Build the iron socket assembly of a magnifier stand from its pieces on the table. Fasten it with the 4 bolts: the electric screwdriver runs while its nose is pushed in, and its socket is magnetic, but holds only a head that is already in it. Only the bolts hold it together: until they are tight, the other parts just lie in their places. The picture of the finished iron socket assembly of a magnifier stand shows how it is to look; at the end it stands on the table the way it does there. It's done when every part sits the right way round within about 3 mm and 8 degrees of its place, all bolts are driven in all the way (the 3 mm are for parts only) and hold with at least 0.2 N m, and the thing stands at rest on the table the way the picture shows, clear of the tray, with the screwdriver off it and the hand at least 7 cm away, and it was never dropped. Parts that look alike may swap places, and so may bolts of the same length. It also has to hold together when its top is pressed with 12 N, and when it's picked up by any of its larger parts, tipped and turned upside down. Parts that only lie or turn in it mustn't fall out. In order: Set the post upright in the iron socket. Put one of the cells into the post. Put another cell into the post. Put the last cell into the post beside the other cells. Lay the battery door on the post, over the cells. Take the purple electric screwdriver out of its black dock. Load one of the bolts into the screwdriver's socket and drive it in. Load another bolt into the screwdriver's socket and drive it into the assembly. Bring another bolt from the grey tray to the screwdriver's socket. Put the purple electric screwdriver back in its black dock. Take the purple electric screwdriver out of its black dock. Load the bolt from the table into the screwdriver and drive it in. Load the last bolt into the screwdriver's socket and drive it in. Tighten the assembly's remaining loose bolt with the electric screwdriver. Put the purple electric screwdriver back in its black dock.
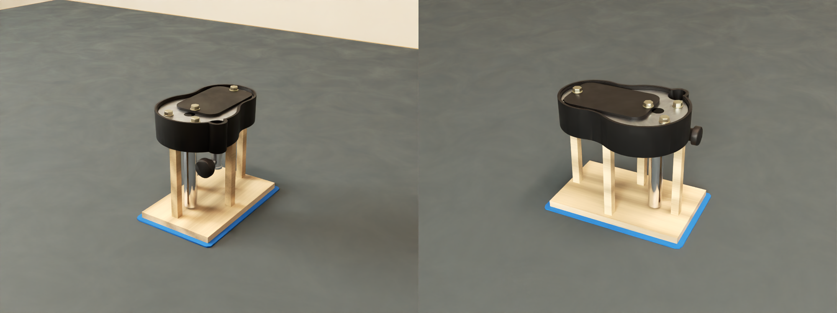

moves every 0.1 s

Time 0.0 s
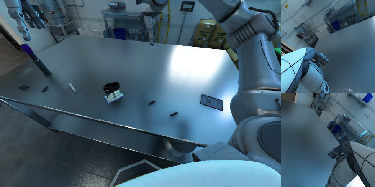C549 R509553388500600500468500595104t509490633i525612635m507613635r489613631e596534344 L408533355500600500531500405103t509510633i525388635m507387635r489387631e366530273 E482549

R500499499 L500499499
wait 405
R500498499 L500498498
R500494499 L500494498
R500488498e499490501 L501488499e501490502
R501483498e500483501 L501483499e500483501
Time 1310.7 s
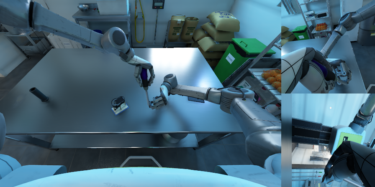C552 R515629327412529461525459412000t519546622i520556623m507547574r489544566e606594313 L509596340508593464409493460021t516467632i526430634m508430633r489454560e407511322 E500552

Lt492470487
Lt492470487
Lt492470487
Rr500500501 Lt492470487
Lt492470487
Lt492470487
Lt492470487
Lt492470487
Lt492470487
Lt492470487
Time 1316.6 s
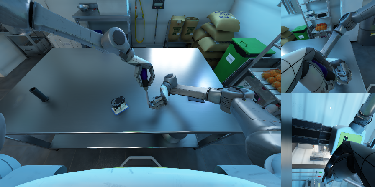C552 R515629327412529461525459412000t519546622i520556623m507547574r489544566e606594313 L509596340508593464409493460021t516467632i526430634m508430633r489454560e407511322 E500552

Lt492470487
Lt492470487
Lt492470487
Lt492470487
Lt492470487
Lt492470487
Lt492470487
Lt492470487
Lt492470487
Lt492470487
Rt500501499i500499499m499500501 L500498499t492470487
R499500498t500498500i500501500m499500502r500500502 L499495500t492470487
R500502498t499497500i499503500m500499504r500499504 L496492502501500500500t492470487
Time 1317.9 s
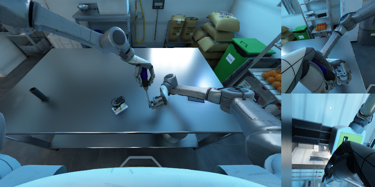C552 R515630327412529461525459412000t519545622i520556623m507547575r489544567e606594313 L509596340508593464409493460021t516467632i526430634m508430633r489454560e407511322 E500552

R501503498499500498500t499493500i499507500m500499504r500499504 L492490504502501501500t492470487
R503501500498501494500t499492500i499508500m500499504 L484491505505501502500t492470487
R504497504496503490500m500500502 L473494506509502503500t492470487
R505493507495504487500m500501502r500500501 L463498506512503504500t492470487
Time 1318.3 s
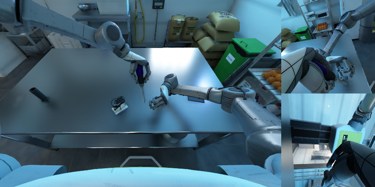C552 R516630328414535462520454413002t518537622i519564623m507546579r489543571e606593313 L501593343505596471408493461021t516467632i526430634m508430633r489454560e403507318 E500552

R505491510495505485500m500501501 L455502505514504506500t492470487
R505490511494506484500 L453506505515504507500t492470487
R506490511494507484500 L455510505514504507500t492470487
R506490511495507484500 L462512505512503506500t492470487
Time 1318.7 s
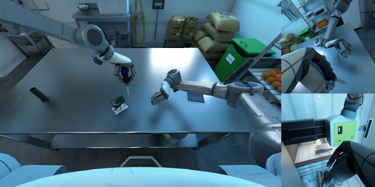C552 R519628333421551465500445417003t517536622i519565624m507547580r489543572e610586315 L482596347496600492407493465021t516467632i526430634m508430633r489454560e393502309 E500552

R506490511495507484500 L472512504509502504500t492470487
R506491511495508485500 L484510501505501503500t492470487
R506491511496509485500 L494508500t492470487
R507490511496509485500 L500504499t492470487
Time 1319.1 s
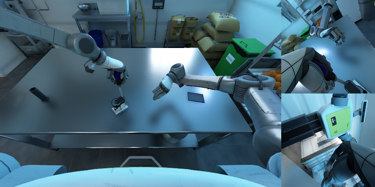C552 R522624339432567470477441422003t517536622i519565624m507547580r489543572e614578316 L473602349492600501406493466021t516467632i526430634m508430633r489454560e390502306 E500552

R507491510496509485500 Lt492470487
R505491510497510485500e505478503 Lt492470487
R505490510498510486500 Lt492470487
R506490510498511486500 Lt492470487
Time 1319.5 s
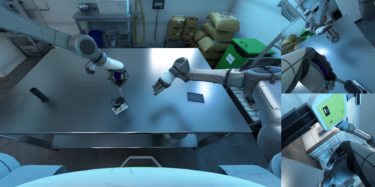C552 R525622344444579475453446430003t517536622i519565624m507547580r489543572e616569317 L473603349491600501406492466021t516467632i526430634m508430633r489454560e390503307 E500552

R505490510498511486500 Lt492470487
R505490511499511486500 Lt492470487
R504491511500512486500 Lt492470487
R505491511500512486500 Lt492470487
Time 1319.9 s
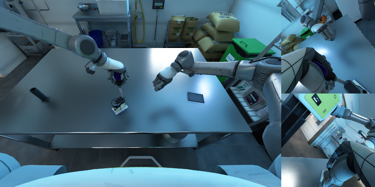C552 R528619350459589482431457442003t517536622i519565624m507547580r489543572e619559317 L473603349491600501406492466021t516467632i526430634m508430633r489454560e390503307 E500552

R505490510500512487500 Lt492470487
R505490511501512487500 Lt492470487
R504491511502513487500 Lt492470487
R504491511502513488500 Lt492470487
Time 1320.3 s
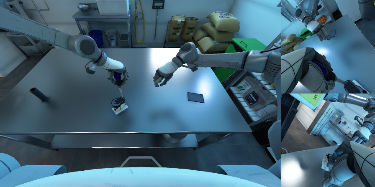C552 R530616355475596489415473456003t517536622i519565624m507547580r489543572e620549317 L473603349491600501406492466021t516467632i526430634m508430633r489454560e390503307 E500552

R505491511503513488500 Lt492470487
R505491510503513488500 Lt492470487
R505490510504513488500 Lt492470487
R504492509504511489500 Lt492470487
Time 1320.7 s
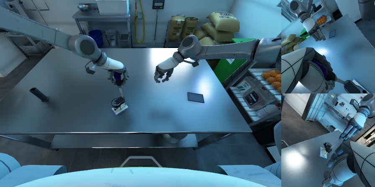C552 R533612360492600496404491473003t517536622i519565624m507547580r489543572e620538316 L473603349491600501406492466021t516467632i526430634m508430633r489454560e390503307 E500552

R503494507503509492500 Lt492470487
R502496504502506495500 Lt492470487
R501497501 Lt492470487
Lt492470487
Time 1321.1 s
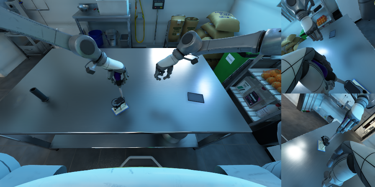C552 R535611363500600500402500482003t517536622i519565624m507547580r489543572e619533316 L473603349491600501406492466021t516467632i526430634m508430633r489454560e390503307 E500552

Lt492470487
Lt492470487
Lt492470487
Lt492470487
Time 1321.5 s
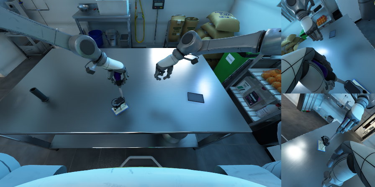C552 R535611363500600500402500482003t517536622i519565624m507547580r489543572e619533316 L473603349491600501406492466021t516467632i526430634m508430633r489454560e390503307 E500552

Lt492470487
Lt492470487
Lt492470487
Lt492470487
Lt492470487
Lt492470487
Lt492470487
Lt492470487
Lt492470487m499512495
Lt492470487
Lt492470487
Lt492470487
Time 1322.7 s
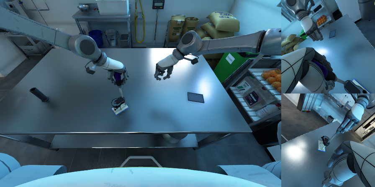C552 R535611363500600500402500482003t517536622i519565624m507547580r489543572e619533316 L473603349491600501406492466021t516467632i526430634m507430633r489454560e390503307 E500552

Lt492470487
Lt492470487
Lt492470487
Lt491470487
Lt491470487
Lt491470487
Lt491470487
Lt491470487
Lt491470487
Lt491470487
Lt491470487
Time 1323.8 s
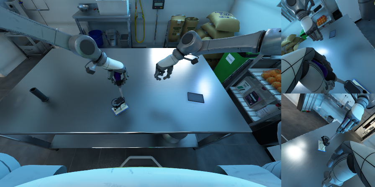C552 R535611363500600500402500482003t517536622i519565624m507547580r489543572e619533316 L473603349491600501406492466021t516467632i526430634m507431633r489454560e390503307 E500552

Lt491470487
Lt491470487
Lt491470487
Lt491470487
Lt491470487
Lt491470487
Lt491470487
Lt491470487
Lt491470487
Lt491470487
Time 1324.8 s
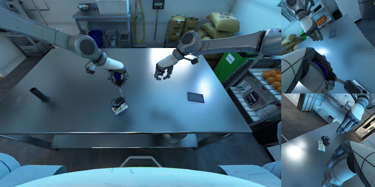C552 R535611363500600500402500482003t517536622i519565624m507547580r489543572e619533316 L473603349491600501406492466021t516467632i526430634m507431633r489454560e390503307 E500552

Lt491470487
Lt491470487
Lt491470487
Lt491470487
Lt491470487
Lt491470487
Lt491470487
Lt491470487
Lt491470487
Lt491470487
Lt491470487
Lt491470487
Lt491470487
Lt491470487
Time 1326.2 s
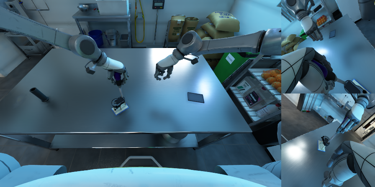C552 R535611363500600500402500482003t517536622i519565624m507547580r489543572e619533316 L473603349491600501406492466021t516467632i526430634m507431633r489454560e390503307 E500552

Lt491470487
Lt491470487
Lt491470487
Lt491470487
Lt491470487
Lt491470487
Lt491470487
Lt491470487
Lt491470487
Lt491470487
Lt491470487
Lt491470487
